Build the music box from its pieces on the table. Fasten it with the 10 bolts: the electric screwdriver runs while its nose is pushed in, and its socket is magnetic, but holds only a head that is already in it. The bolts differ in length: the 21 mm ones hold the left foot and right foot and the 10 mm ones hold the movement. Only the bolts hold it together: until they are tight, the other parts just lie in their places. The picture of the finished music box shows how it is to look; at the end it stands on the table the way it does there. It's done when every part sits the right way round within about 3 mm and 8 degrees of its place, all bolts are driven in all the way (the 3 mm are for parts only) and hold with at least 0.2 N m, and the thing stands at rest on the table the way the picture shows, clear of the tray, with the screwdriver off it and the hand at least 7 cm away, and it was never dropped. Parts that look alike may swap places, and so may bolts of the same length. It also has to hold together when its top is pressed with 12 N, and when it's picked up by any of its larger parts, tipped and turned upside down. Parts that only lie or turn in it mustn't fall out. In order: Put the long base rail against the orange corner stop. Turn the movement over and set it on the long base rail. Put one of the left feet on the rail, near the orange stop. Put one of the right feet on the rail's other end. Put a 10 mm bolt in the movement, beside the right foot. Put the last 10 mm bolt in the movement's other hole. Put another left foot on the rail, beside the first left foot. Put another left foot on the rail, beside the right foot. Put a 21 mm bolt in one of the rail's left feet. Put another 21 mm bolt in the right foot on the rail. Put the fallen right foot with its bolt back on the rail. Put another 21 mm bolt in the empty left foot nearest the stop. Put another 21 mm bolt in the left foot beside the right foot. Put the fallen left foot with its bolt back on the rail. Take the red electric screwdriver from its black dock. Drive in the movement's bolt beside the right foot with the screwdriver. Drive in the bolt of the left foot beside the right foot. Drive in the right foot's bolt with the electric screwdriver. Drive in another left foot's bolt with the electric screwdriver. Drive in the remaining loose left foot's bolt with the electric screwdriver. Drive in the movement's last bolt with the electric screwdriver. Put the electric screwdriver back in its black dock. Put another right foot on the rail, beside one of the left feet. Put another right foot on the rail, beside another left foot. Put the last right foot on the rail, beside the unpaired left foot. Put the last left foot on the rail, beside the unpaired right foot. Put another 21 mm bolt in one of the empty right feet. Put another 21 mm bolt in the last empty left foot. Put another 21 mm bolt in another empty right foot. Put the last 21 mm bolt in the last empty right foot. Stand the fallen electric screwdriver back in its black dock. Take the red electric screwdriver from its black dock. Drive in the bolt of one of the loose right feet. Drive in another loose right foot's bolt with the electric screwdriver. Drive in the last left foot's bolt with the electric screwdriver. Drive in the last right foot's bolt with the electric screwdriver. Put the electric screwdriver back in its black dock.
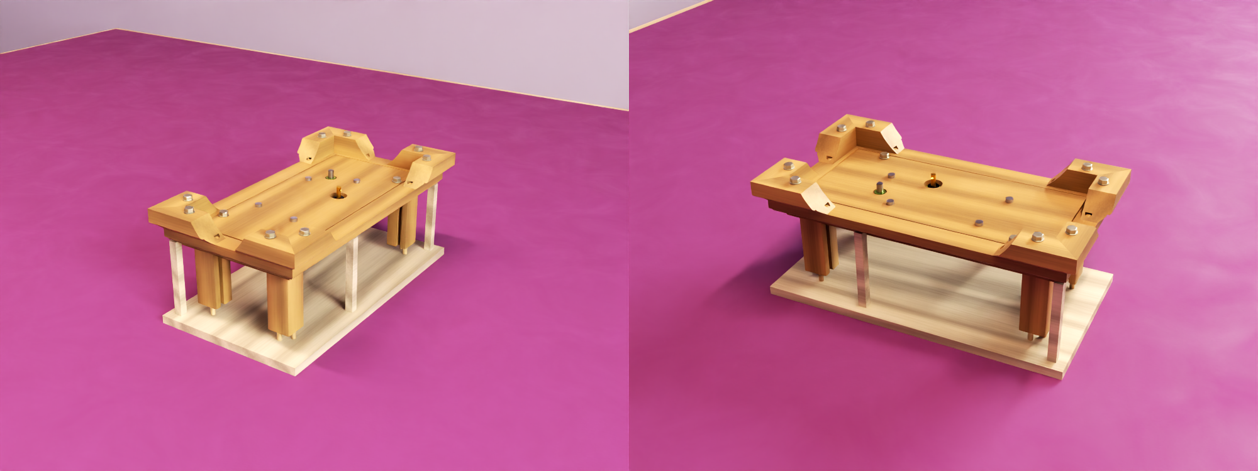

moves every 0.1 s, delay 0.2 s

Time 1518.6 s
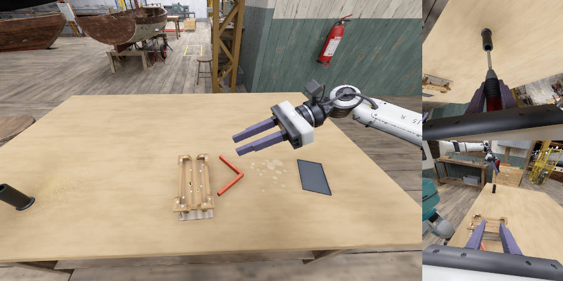C543 R520572325412547491491501600040e626544272 L345567310535570562413500549036e367531209

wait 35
L500500500
L500501500
L500503500
L500505499
L500509499
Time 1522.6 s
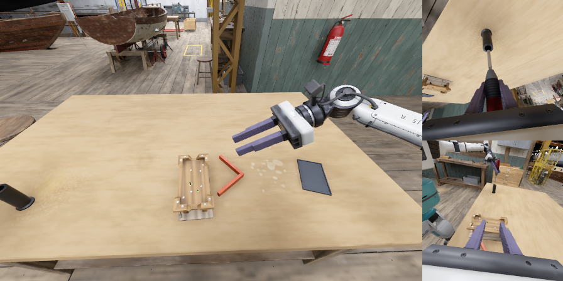C543 R520572325412547491491501600040e626544272 L345568310535570562413500550036e367531209

L501512499
L501517500
L500521500
L499525499
L500527499
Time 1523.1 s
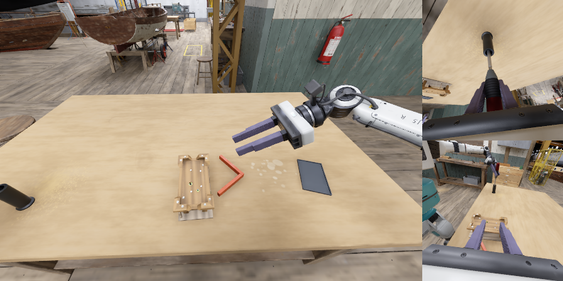C543 R520572325412547491491501600040e626544272 L345576310535570562413500550036e367531208

L500527499
L500525499
L500521500
L500516500
L500511499
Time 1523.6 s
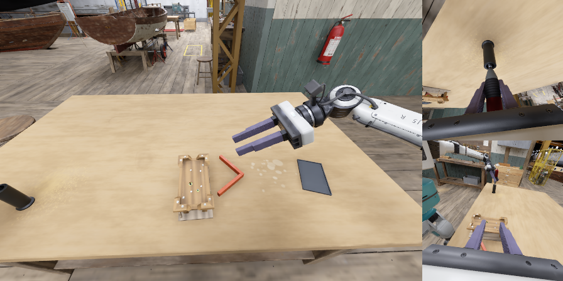C543 R520572325412547491491501600040e626544272 L345591310536570562413500550036e367531209

L500507499e500504499
L500503499
L500501500
hold
hold
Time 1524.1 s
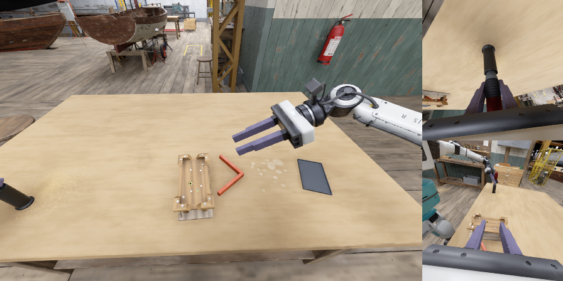C544 R514579324412547492491501600040e619551271 L338601311536570562414500550036e359539210

R500500500
hold
hold
L500500500500500500528
hold
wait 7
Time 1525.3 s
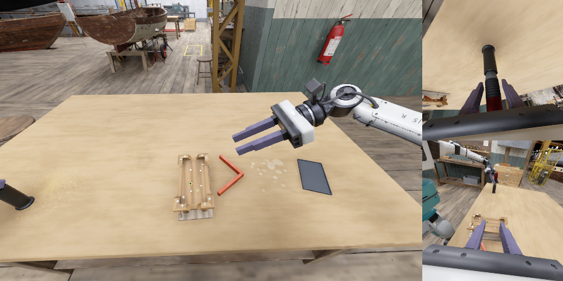C544 R514579324412546492491501600040e619551271 L338602311536570562414500550064e359539210

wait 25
L499498498
L498495496
L496491492
L494487488
L491482484
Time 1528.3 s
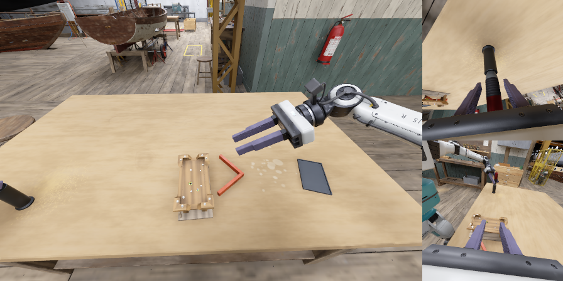C544 R514579324412546492491501600040e619551271 L337600309536570562414500550064e359539209

L489479481
L490481483
L493486488
L496493493
hold
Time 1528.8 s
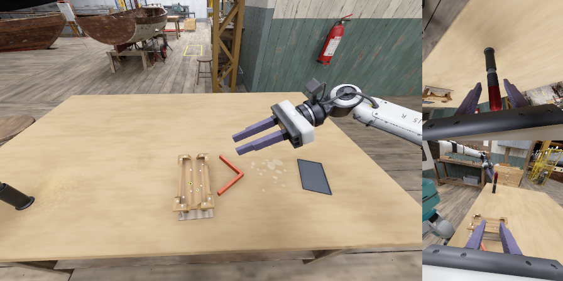C544 R514579324412546492491501600040e619551271 L333590300536570562414500550064e360537204

hold
hold
hold
hold
hold
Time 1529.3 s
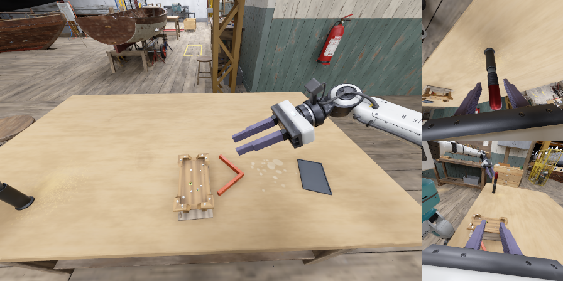C544 R514579324412546492491501600040e619551271 L332589300536570562414500550064e360537204

hold
hold
hold
hold
hold
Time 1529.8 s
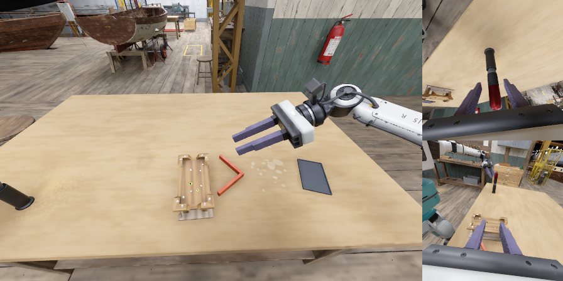C544 R514579324412546492491501600040e619551271 L332590300536570562414500550064e360537204

done
